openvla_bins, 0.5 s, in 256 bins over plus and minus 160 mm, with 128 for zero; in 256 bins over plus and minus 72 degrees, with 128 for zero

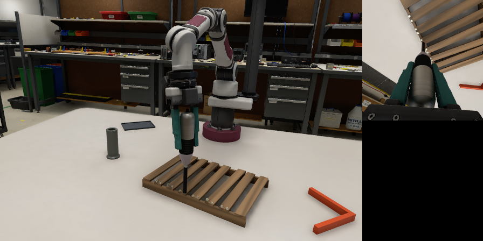R 14 55 652, 6 99 15, 89 -12 43, 36. Camera 428, 3 -95 -31

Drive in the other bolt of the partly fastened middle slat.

130 122 127 127 127 129 82
